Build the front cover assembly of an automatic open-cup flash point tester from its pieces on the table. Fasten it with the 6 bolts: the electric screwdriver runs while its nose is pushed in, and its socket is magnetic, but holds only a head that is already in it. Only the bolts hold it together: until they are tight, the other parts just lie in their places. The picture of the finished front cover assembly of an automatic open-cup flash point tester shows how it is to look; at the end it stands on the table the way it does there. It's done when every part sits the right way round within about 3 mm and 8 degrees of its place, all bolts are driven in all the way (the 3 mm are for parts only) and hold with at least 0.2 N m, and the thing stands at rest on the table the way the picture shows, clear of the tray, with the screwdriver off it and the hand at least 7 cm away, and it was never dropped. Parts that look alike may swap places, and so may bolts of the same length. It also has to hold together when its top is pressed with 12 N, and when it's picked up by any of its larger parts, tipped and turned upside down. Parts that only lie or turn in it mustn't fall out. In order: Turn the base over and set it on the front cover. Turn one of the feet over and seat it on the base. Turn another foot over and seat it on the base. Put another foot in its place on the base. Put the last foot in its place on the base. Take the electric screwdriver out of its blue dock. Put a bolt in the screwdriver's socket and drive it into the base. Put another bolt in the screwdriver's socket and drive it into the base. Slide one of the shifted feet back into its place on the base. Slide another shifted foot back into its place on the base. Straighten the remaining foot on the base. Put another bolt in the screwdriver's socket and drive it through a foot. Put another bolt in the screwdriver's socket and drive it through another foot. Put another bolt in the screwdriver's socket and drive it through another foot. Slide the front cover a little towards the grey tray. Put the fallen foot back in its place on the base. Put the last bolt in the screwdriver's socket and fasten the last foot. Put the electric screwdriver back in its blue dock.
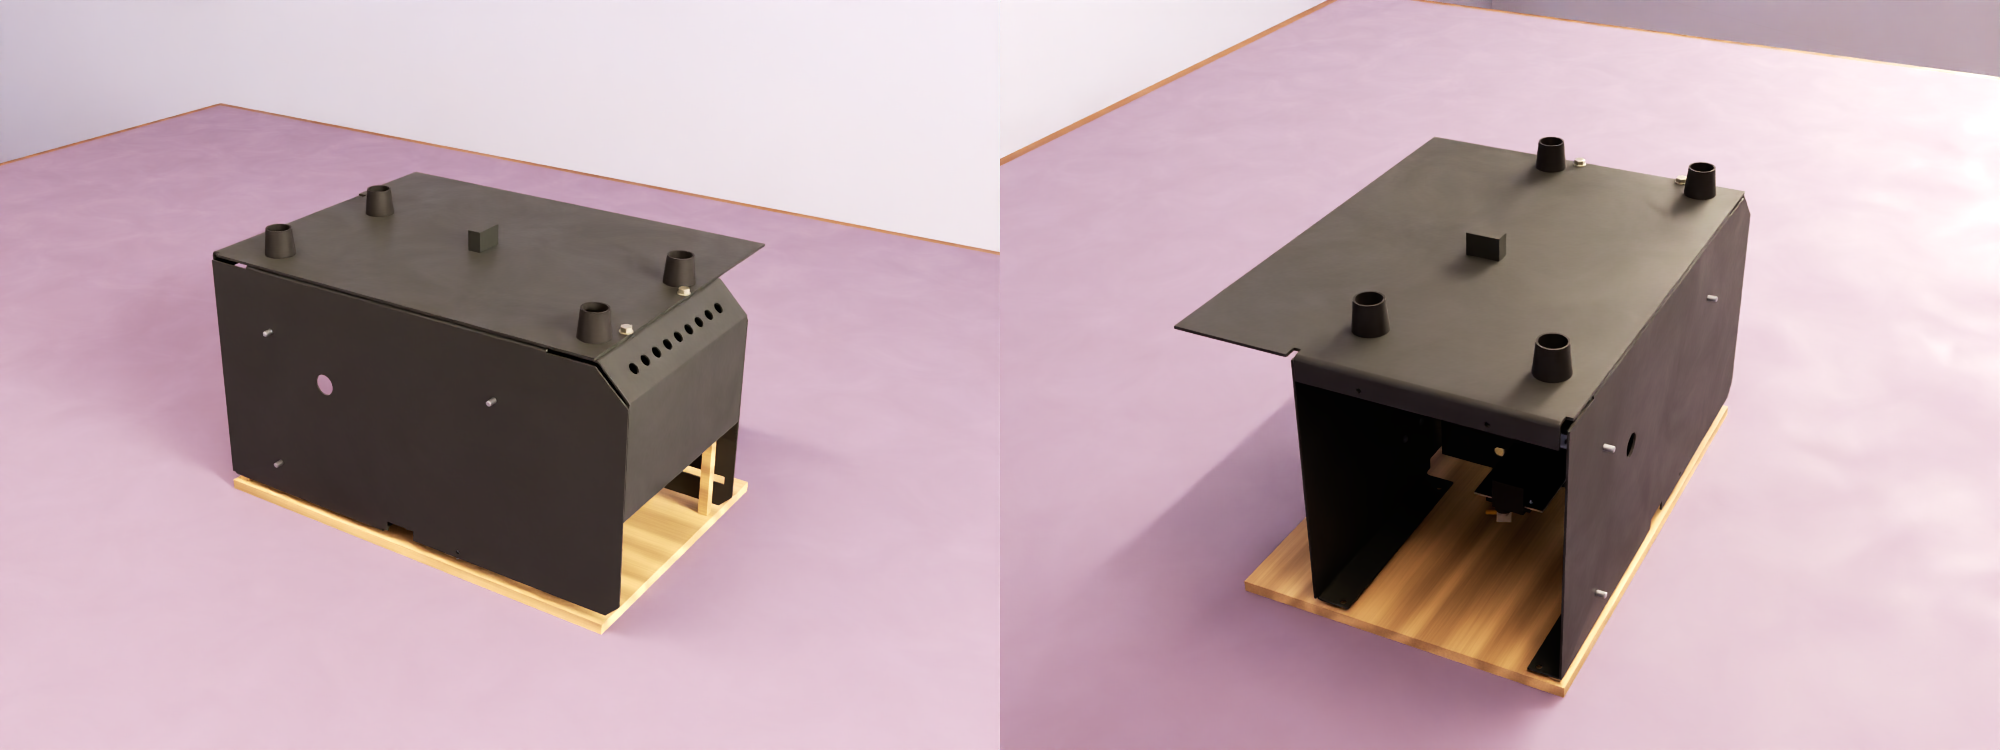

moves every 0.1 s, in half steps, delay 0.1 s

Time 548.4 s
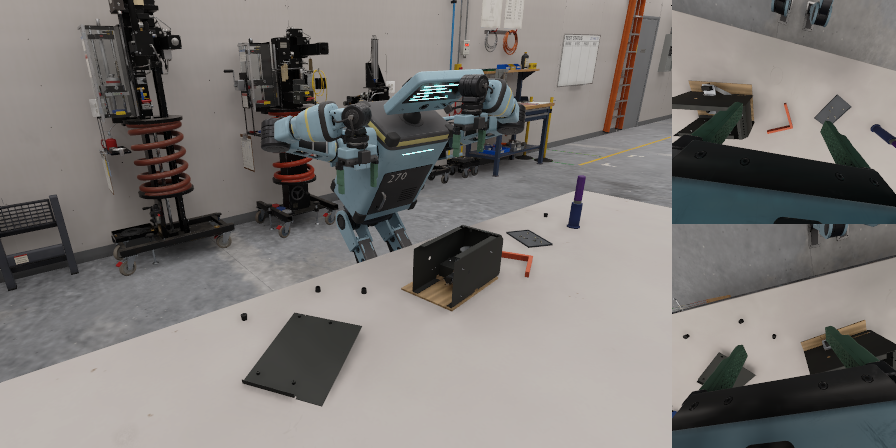C520 R514584554500600500583500556110e448547592 L609569598500600500583500556110e660547645

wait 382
B500499500
B500497500
B500495500
B500493500
B500492500
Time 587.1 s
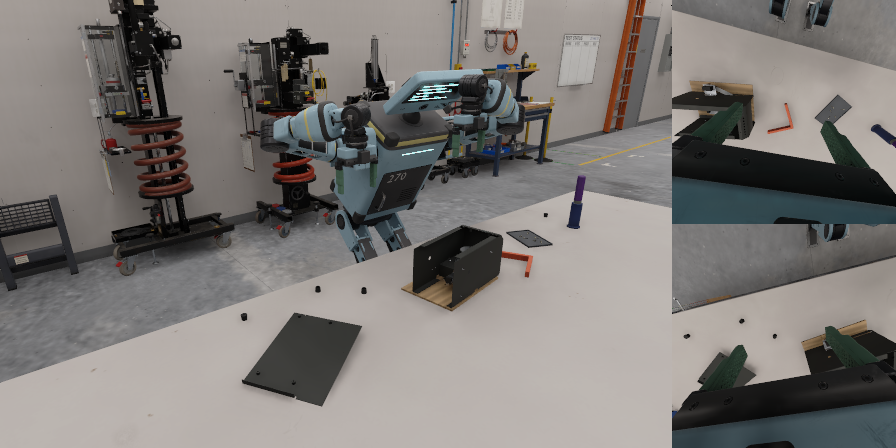C520 R513584554500600500583500556110e447547591 L608569597500600500583500556110e659547644

B500491500
B500490500
B500488500
B500486500
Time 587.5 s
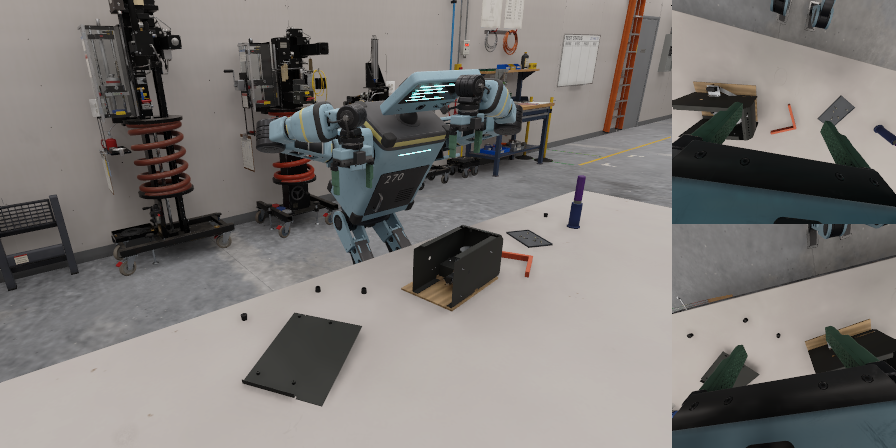C520 R510584551500600500583500556110e444547589 L605569595500600500583500556110e656547642

B500485500
B500483500
B500482500
B501481500
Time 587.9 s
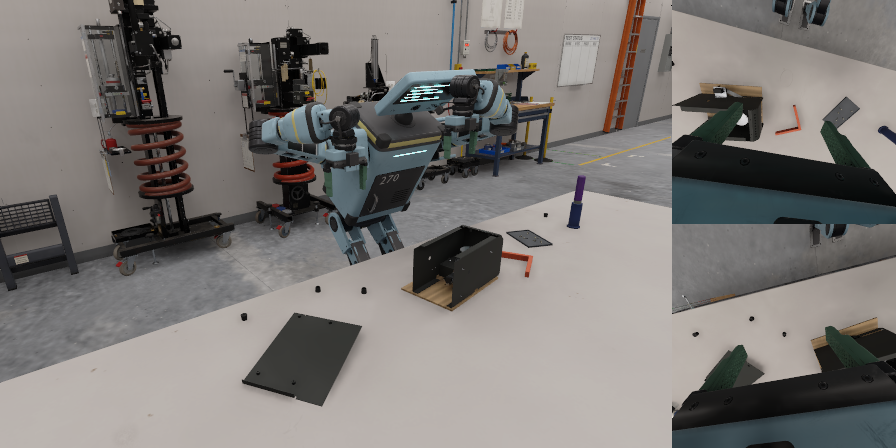C520 R504584548500600500583500556110e439547585 L599569591500600500583500556110e651547638

B501479500
B500478500
B500477500
B500476500
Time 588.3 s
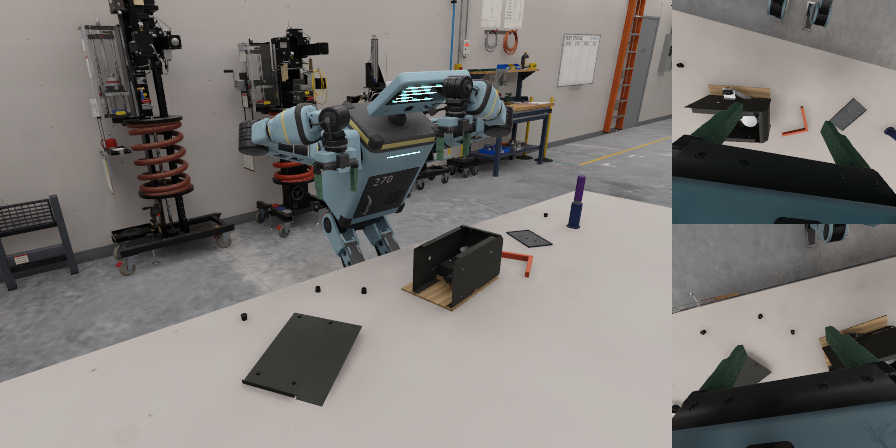C520 R497584542500600500583500556110e431547580 L592569586500600500583500556110e643547633

B500474500
B500473501
B500472501
B500471500
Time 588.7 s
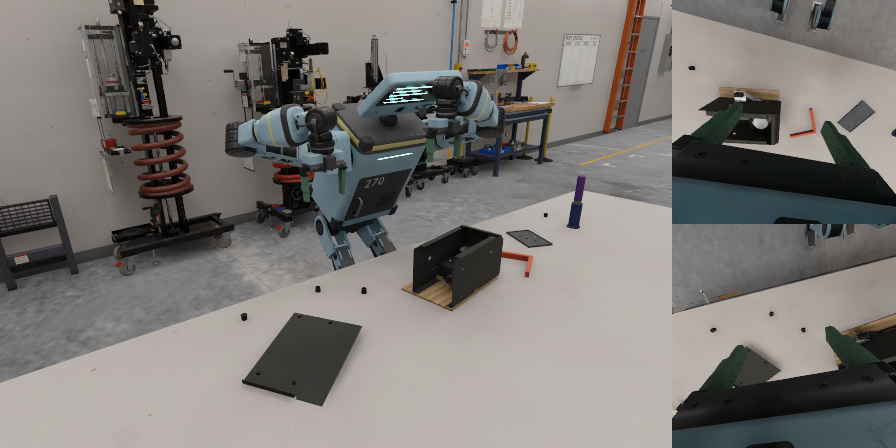C520 R489584537500600500583500556110e422547574 L584569581500600500583500556110e634547627

B501469500
B501468500
B500468500
B500467500
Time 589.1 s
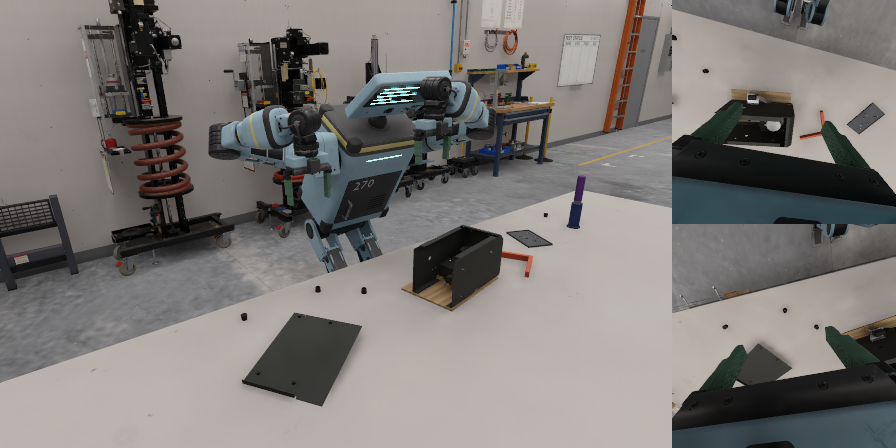C520 R477584529500600500583500556110e411547566 L572569572500600500583500556110e623547619

B500466500
B500465500
B500465500
B501464500
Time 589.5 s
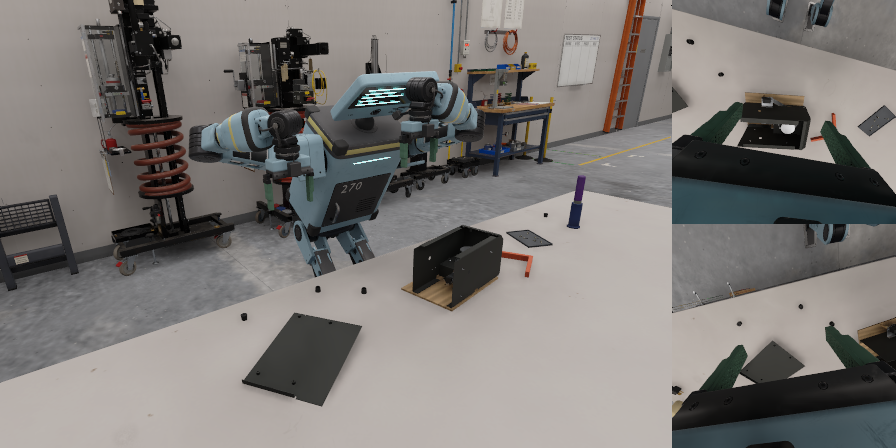C520 R465584520500600500583500556110e399547558 L560569564500600500583500556110e611547611

B501463500
B500462500
B500461500
B500461500
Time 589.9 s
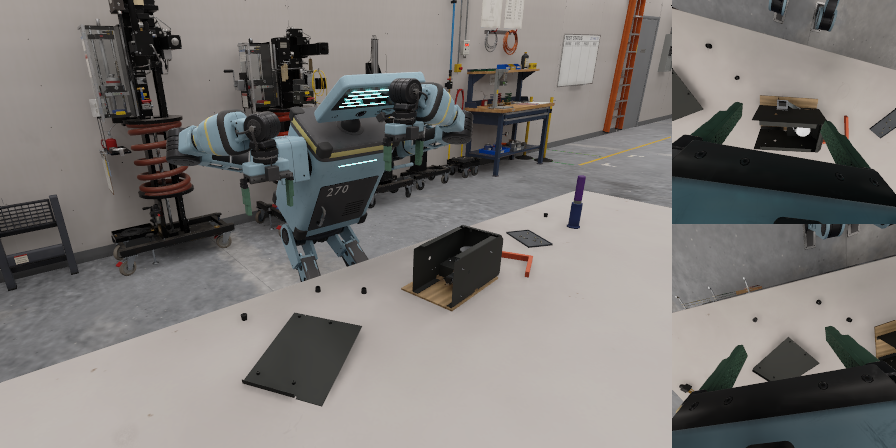C520 R451584511500600500583500556110e386547548 L546569555500600500583500556110e598547602

B500461501
B501461501
B501460500
B500460500
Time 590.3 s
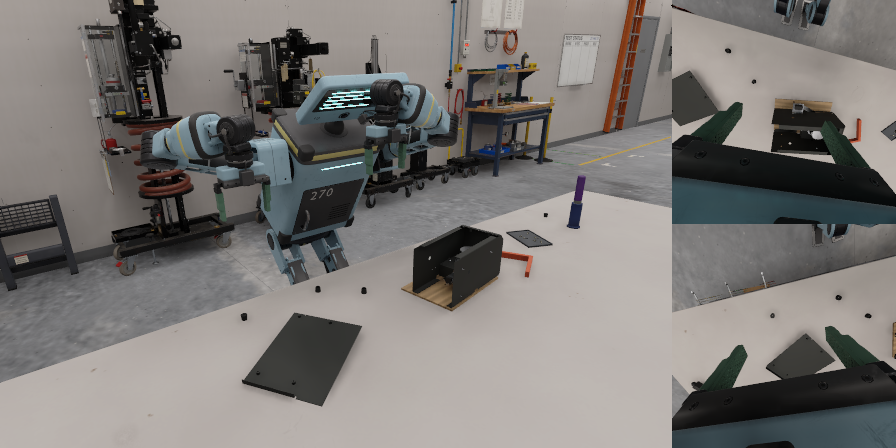C520 R437584501500600500583500556110e372547538 L532568545500600500583500556110e584547592

B500459500
B500459500
B500459500
B501459500
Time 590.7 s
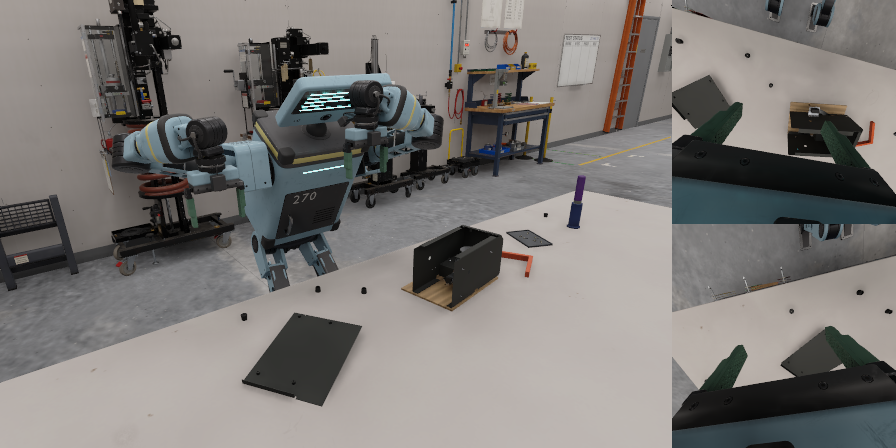C520 R422584491500600500583500556110e357547528 L517568535500600500583500556110e569547582

B501459500
B500459500
B500459500
B500459500
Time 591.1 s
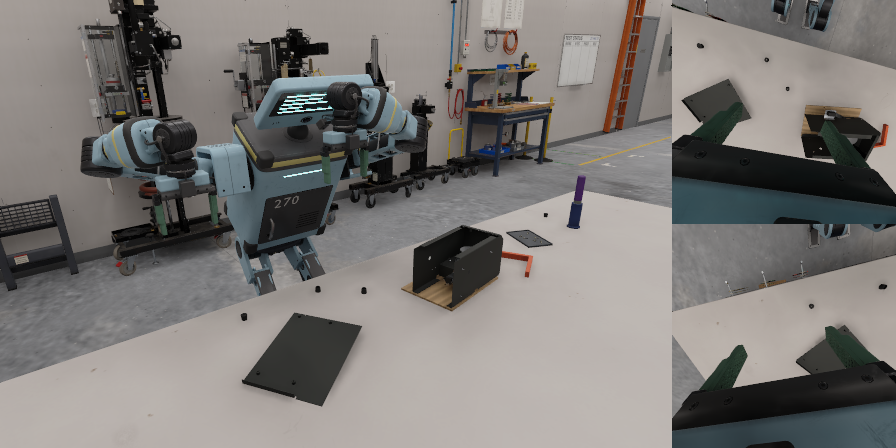C520 R408584481500600500583500556110e342547518 L503569525500600500583500556110e554547572

B500460500
B501460501
B501460501
B500461500
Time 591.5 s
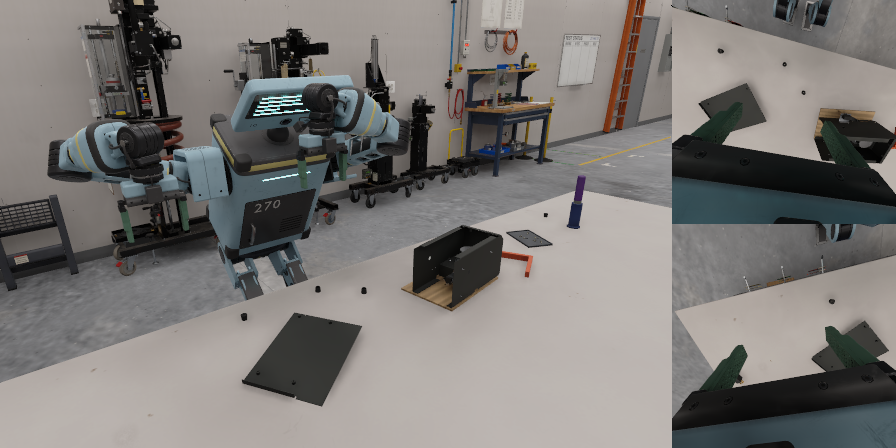C520 R395584472500600500583500556110e328547508 L490569516500600500583500556110e539547562

B500461500
B500461500
B500462500
B501463500
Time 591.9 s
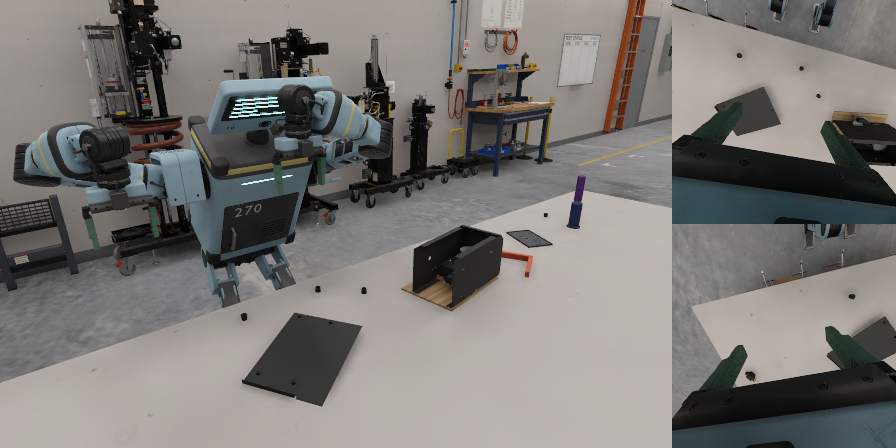C520 R379584461500600500583500556110e313547498 L474568505500600500583500556110e525547552

B501463500
B500464500
B500465500
B500466500
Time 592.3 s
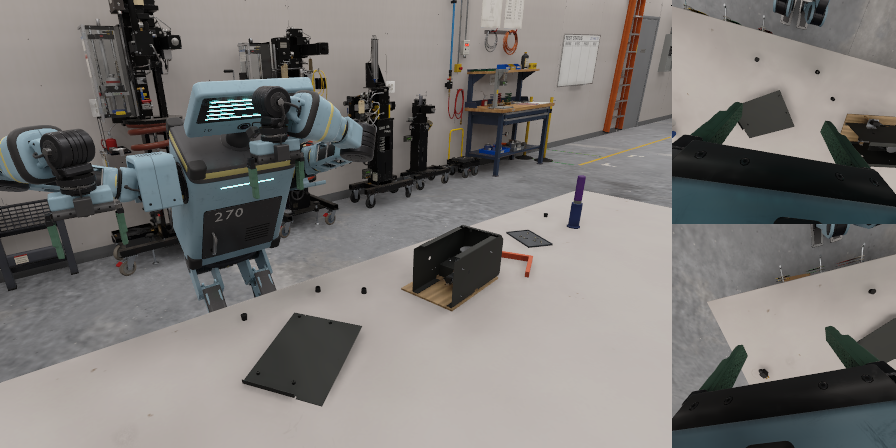C520 R366584452500600500583500556110e300547489 L461569496500600500583500556110e512547543

B500466500
B500467500
B501468500
B501469501
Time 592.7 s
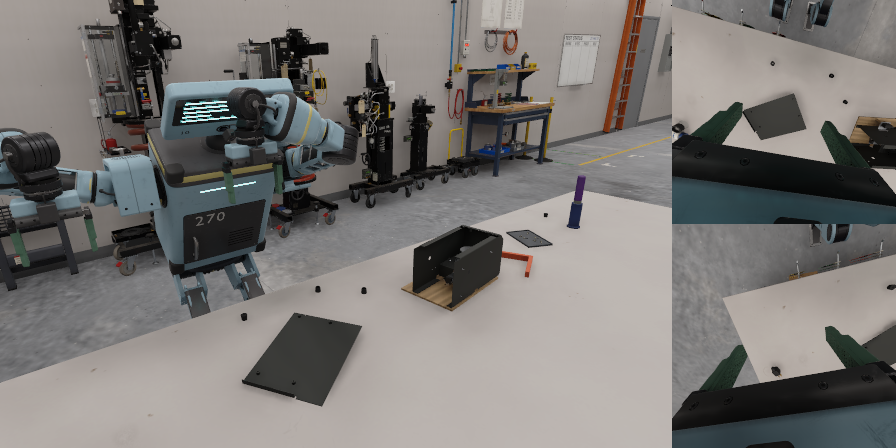C520 R353584443500600500583500556110e288547481 L448569487500600500583500556110e500547535

B500470501
B500472500
B500473500
B500474500
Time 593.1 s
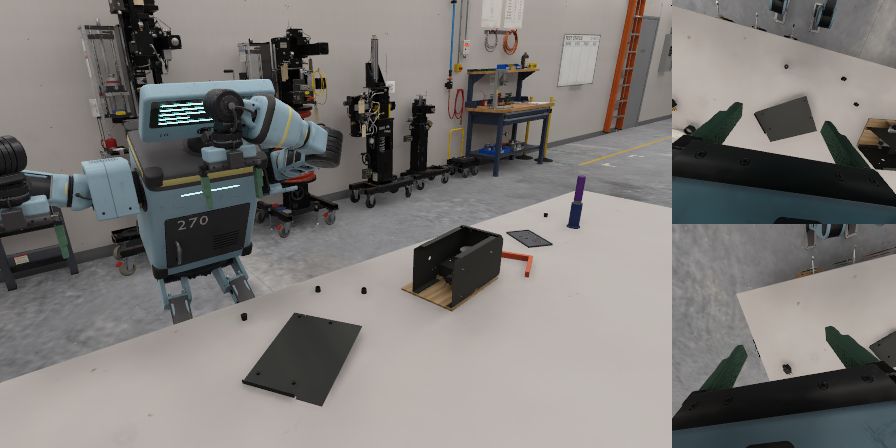C520 R343584436500600500583500556110e277547473 L438569480500600500583500556110e489547527

B500475500
B500476500
B500477500
B501478500
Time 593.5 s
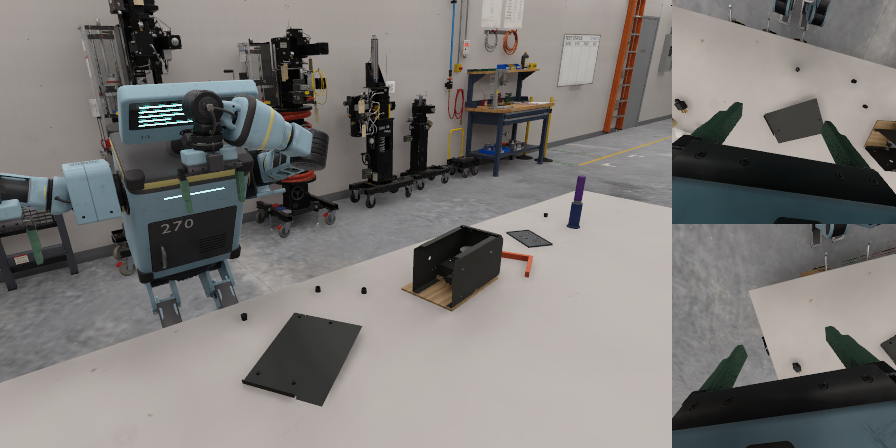C520 R334584430500600500583500556110e268547467 L429569474500600500583500556110e480547521

B501480500
B500481500
B500483500
B500484500
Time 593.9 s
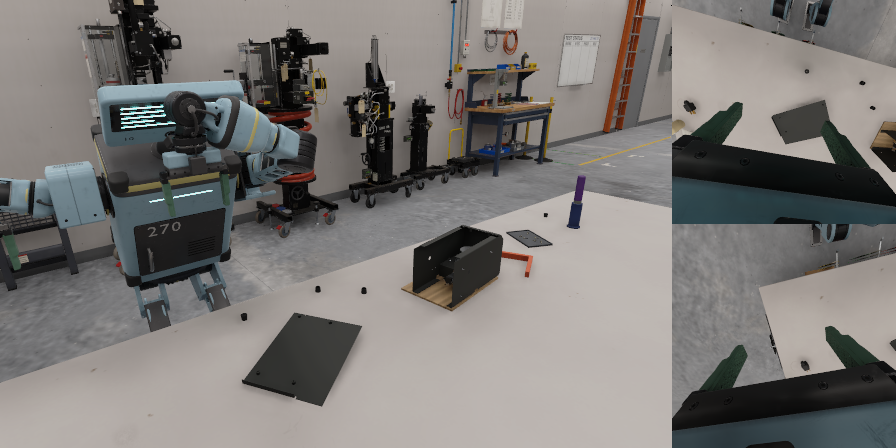C520 R326584424500600500583500556110e261547461 L421569468500600500583500556110e472547516

B500486500
B500487500
B500488500
B500490500
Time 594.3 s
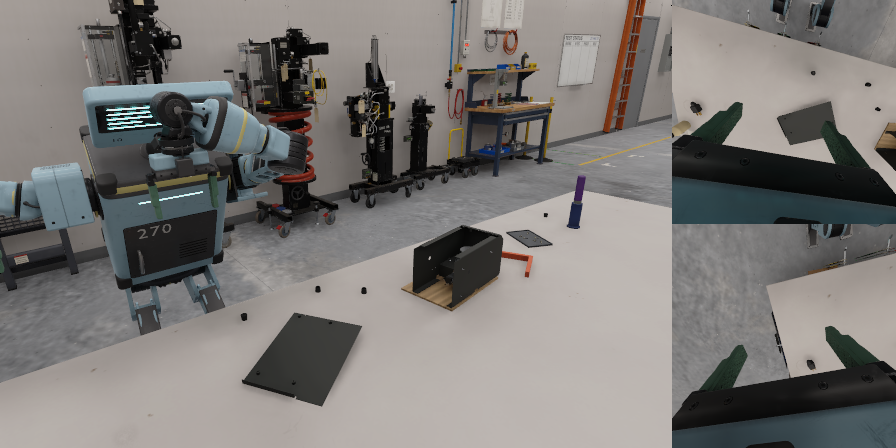C520 R321584421500600500583500556110e255547458 L416569465500600500583500556110e467547512

B500491500
B500493500
B500495500
B500496500
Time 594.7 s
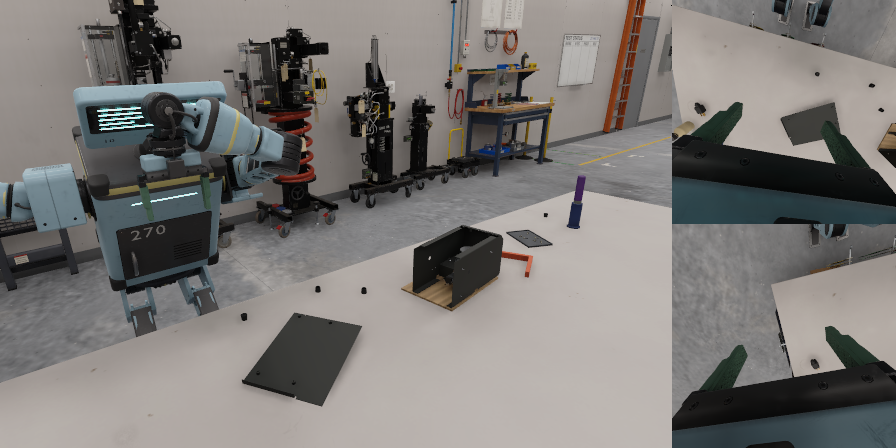C520 R318584418500600500583500556110e252547455 L413569463500600500583500556110e464547510

hold
B500498500
B500495497
B500488492
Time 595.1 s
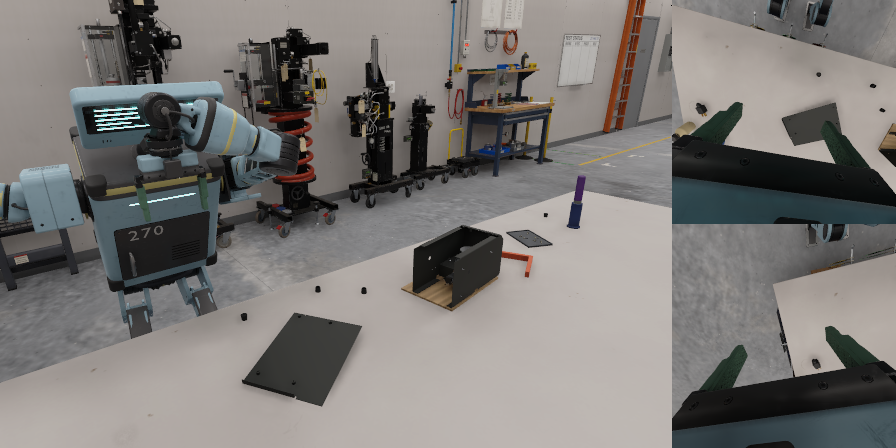C520 R317584418500600500583500556110e251547455 L412569462500600500583500556110e463547509

B500481487
B500474482
B499470480
B499469479
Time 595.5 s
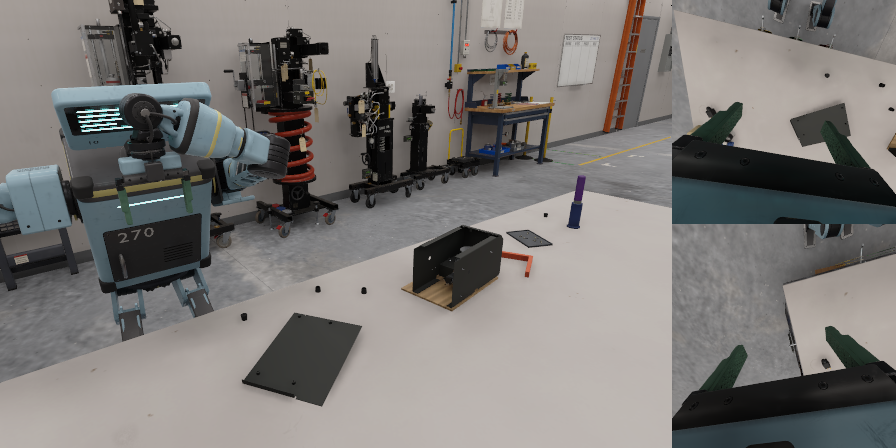C520 R306584415500600500585500553110e241547454 L402569456500600500585500553110e455547501

B500471481
B500475483
B500482487
B500490493
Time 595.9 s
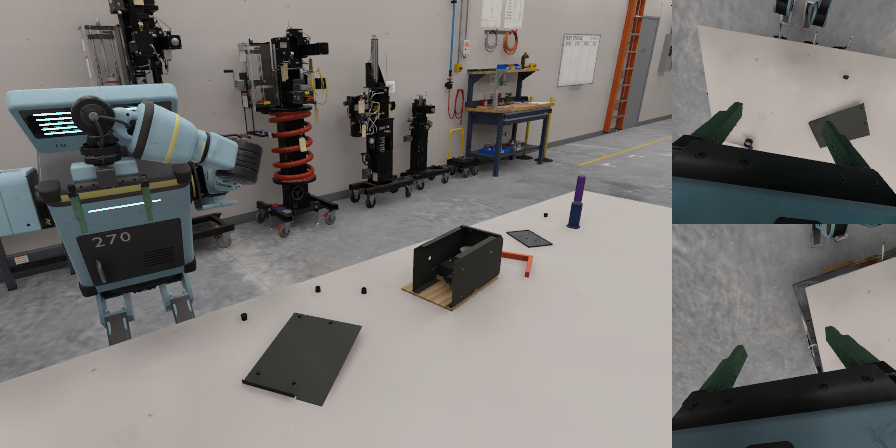C520 R286584411500600500588500548110e225547454 L385569446500600500588500548110e441547489

hold
hold
hold
hold
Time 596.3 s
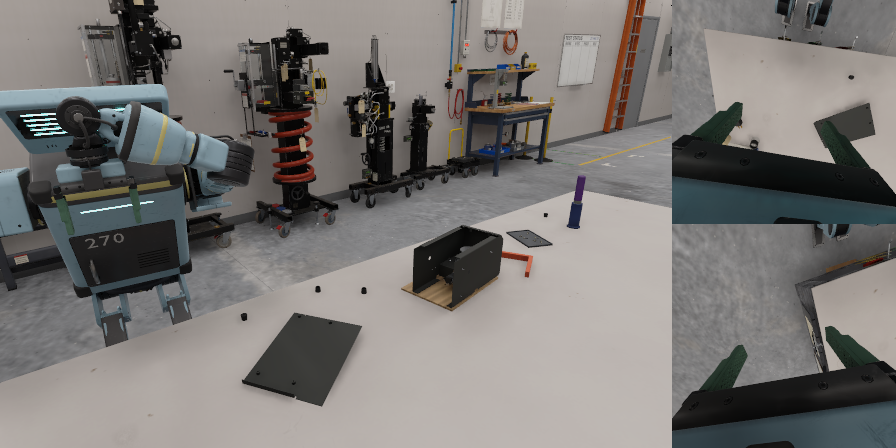C520 R283584411500600500588500547110e222547455 L382569445500600500588500547110e438547486

hold
hold
hold
hold
hold
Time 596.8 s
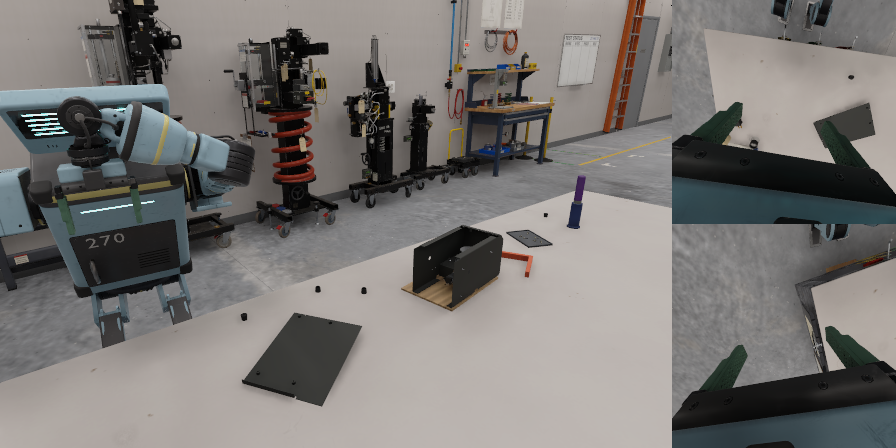C520 R283584411500600500588500547110e222547455 L382569445500600500588500547110e438547486

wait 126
L498502496499500502500
L497504491496498502500
L496506485492496504500
L495506479489496505500
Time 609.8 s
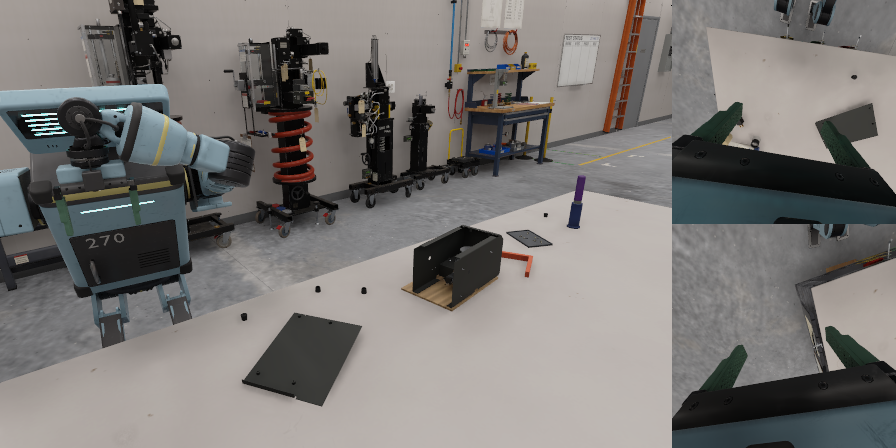C520 R283584411500600500588500547110e222547455 L382569443498600498588502548110e438547486

L494508474488496506500
L490508469487496508500e504504501
L489510463484494509500
L491510457482494509500
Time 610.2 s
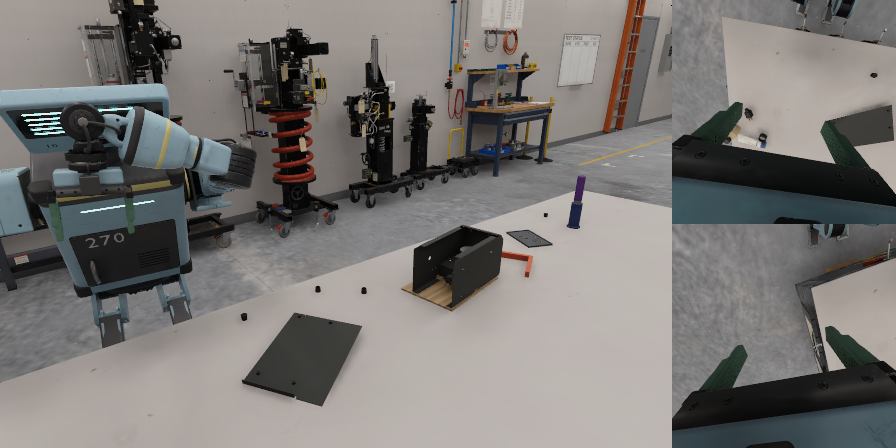C520 R283584411500600500588500547110e222547455 L380571437493599489586511550110e439548486

L491510453478494511500e509510501
L489506449475494512500
L490504444474494513500e509508504
L491502440472496512500
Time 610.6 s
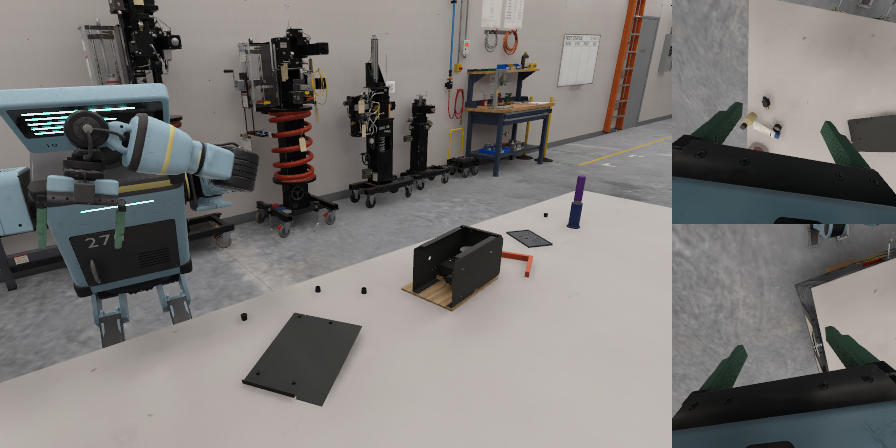C520 R283584411500600500588500547110e222547455 L378573428487596474582525551110e440550486

L492498438469496513500
L490494437465498515500e513514502
L491492435464498514500
L492488434464500514500e512514504
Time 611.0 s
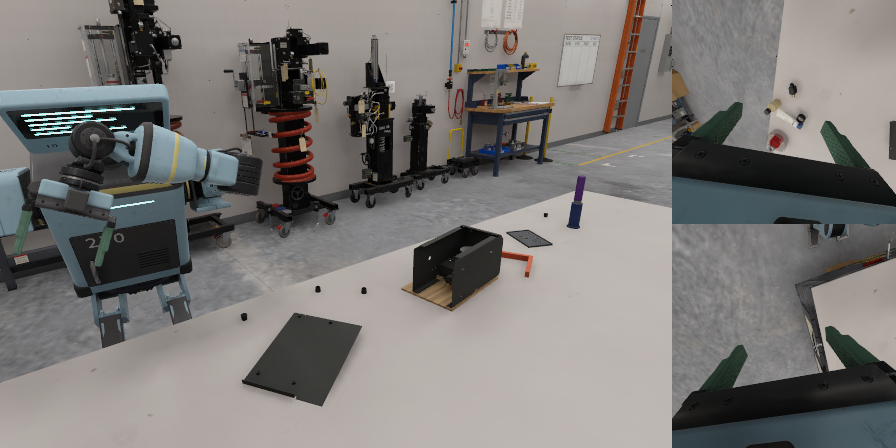C520 R283584411500600500588500547110e222547455 L376572414479586453578544546110e442553486

L493488437461502514500
L493476439458504512500e515518506
L490474444458506512500
L490468452455510513500e514520505
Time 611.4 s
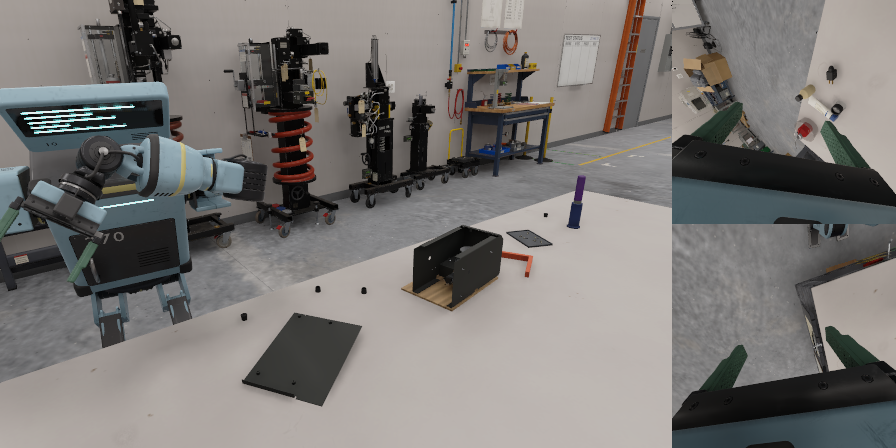C520 R283584411500600500588500547110e221546455 L374568399469563429572564526110e445557487

L488466458455512513500e517520507
L487464466454514510500e515520506
Re500498500 L482464477454518507500e513522506
L478462490454520507500e514522507
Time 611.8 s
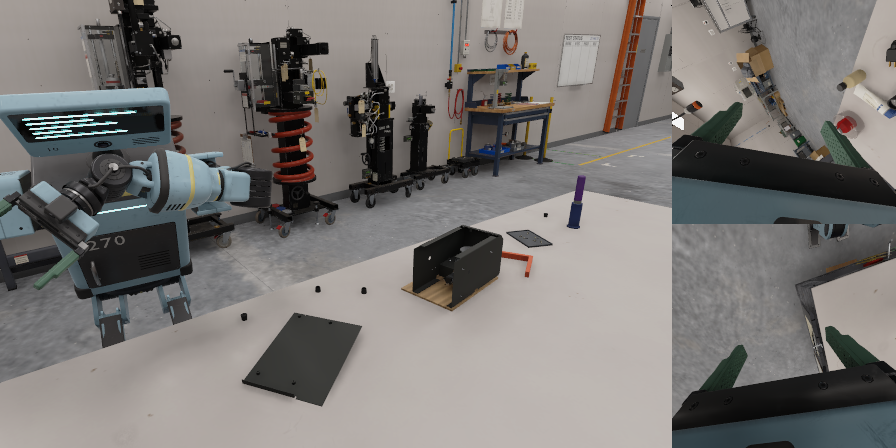C520 R283585411500600500588500547110e222548455 L371561390458534416568574496110e447562488

L476466500453524504500e514522507
L473478511456526501500e513528506
L470476523456530501500e513526506
L468482536455532498500
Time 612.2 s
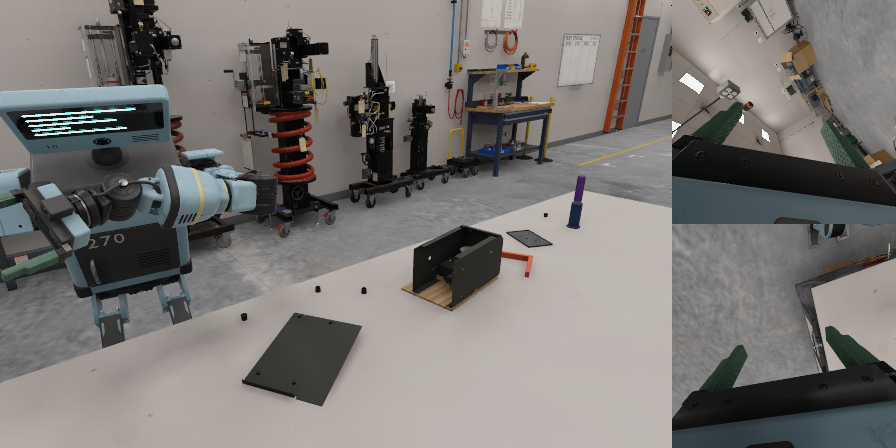C520 R283584411500600500588500547110e222547455 L366555391444507417563569464110e450566489

L469498544457534495500
L472498551456536489500
L480512550454534483500e510510510
L490522542452530474500e507514507
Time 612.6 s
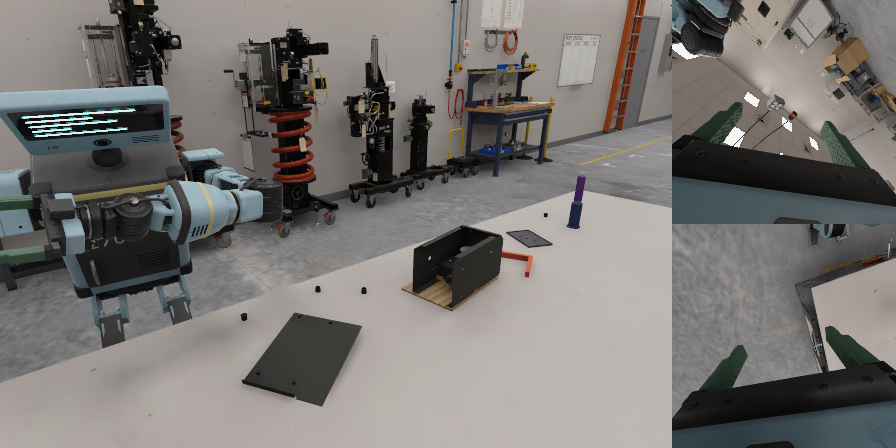C520 R283584411500600500588500547110e222547455 L359553401423484439550544425110e453571491

L501538530452526464500
L513548516454520458500e503502502
L524554507456516455500
L532568500459516450500e502498501
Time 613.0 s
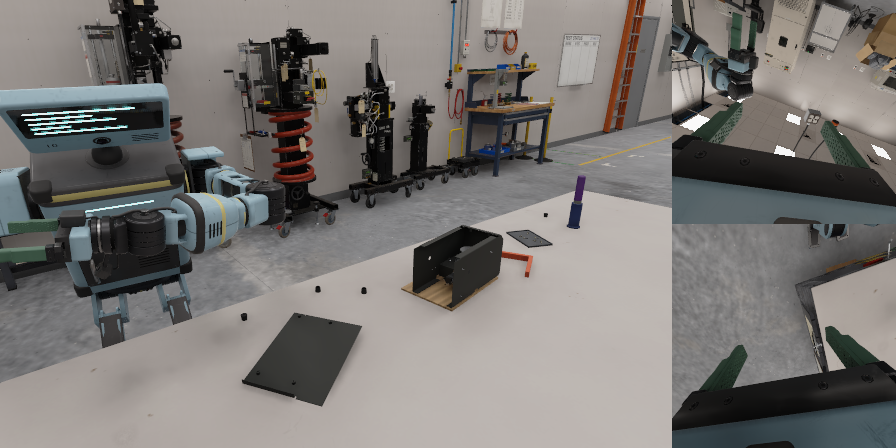C520 R283584411500600500588500547110e222547455 L360561407409489459541501409110e454573492

L539576496463516448500e500500500
L548588494470514445500e500498500
L558592494475514444500e502494501
L568596493481514443500e502494501
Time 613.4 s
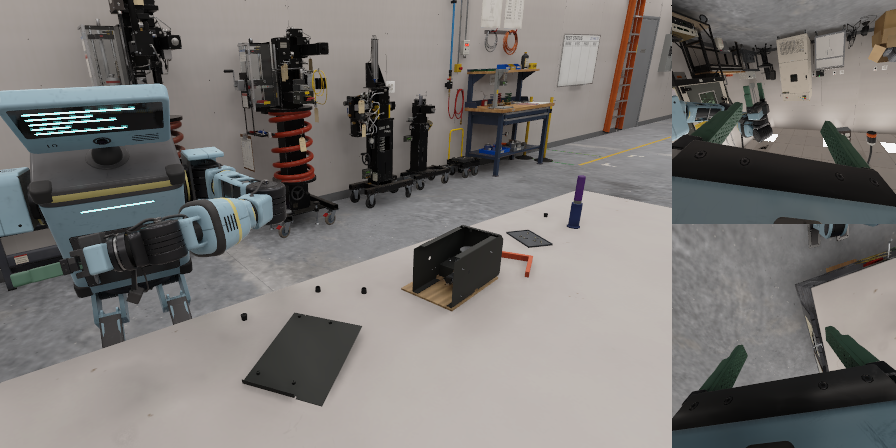C520 R283584411500600500588500547110e222547455 L369578406406517469523463410110e455573493

L577596495487514442500e500496500
L587590497491512443500e502494501
L595590500497510444500
L601584502500510447500e500494500
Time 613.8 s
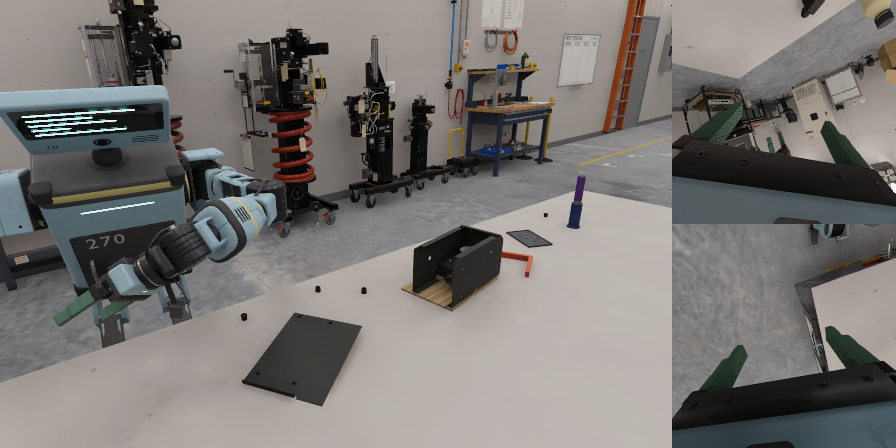C520 R283584411500600500588500547110e222547455 L387599406418552475495451413110e455572493

L606576505503508446500e500500500
L608570509508506450500
L610558513509506452500e500496500
L610548517512504455500
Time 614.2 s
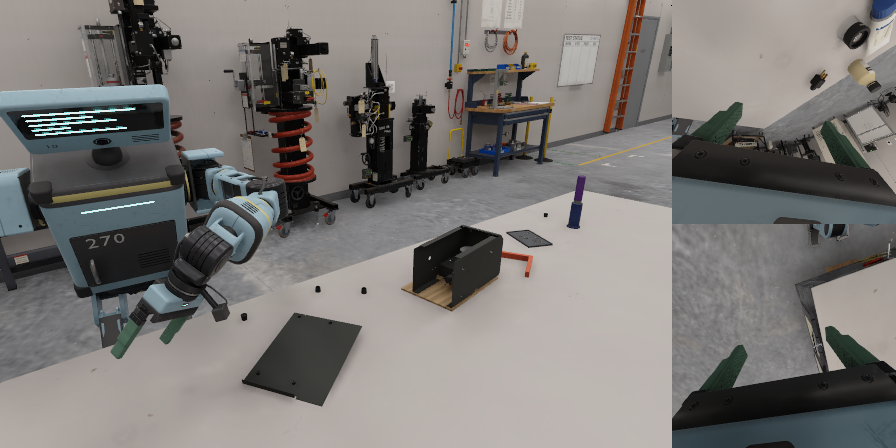C520 R283584411500600500588500547110e222547455 L411615407443580482472461412110e455571493

L606540520514502459500e500498500
L602532522515500461500
L593526523515500464500e500502500
L588516524513500467500
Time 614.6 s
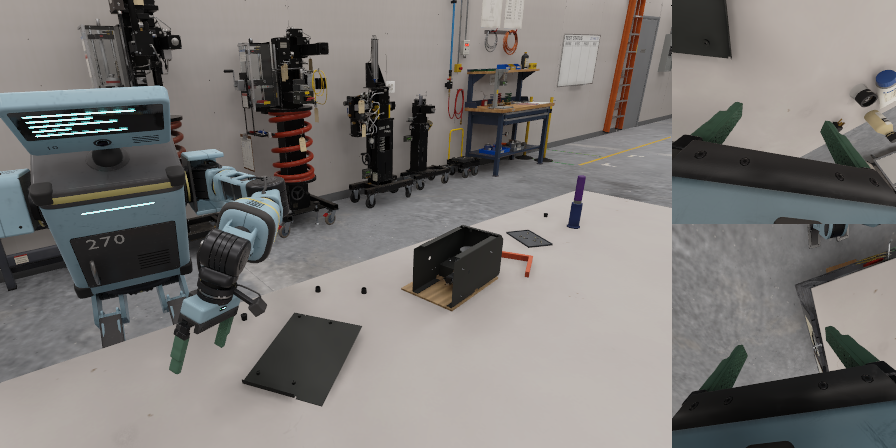C520 R283584411500600500588500547110e222547455 L434624412470595492462480410110e456570493

L579514526513498470500e500500500
L572506523513498475500
L560506522512498479500
L553506522511498481500e500504500
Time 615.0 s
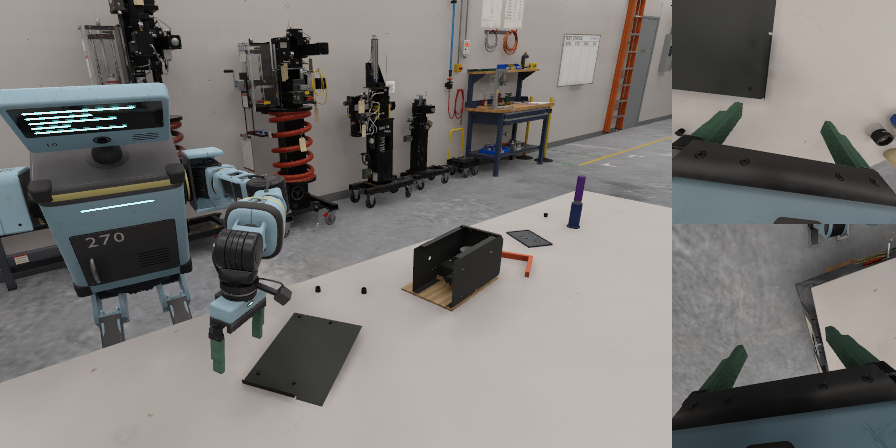C520 R283584411500600500588500547110e222546455 L449625416488599500460495409110e456570494

L545498516510498482500
L536500515509498487500
L525502513507498490500
L517498507
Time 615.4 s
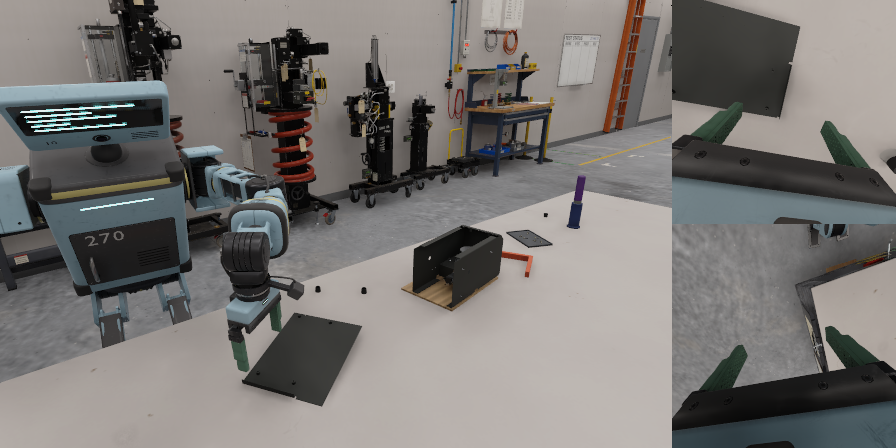C520 R283584411500600500588500547110e221546455 L460626421501600508462508408110e455570493

L509498504502500497500
hold
hold
hold
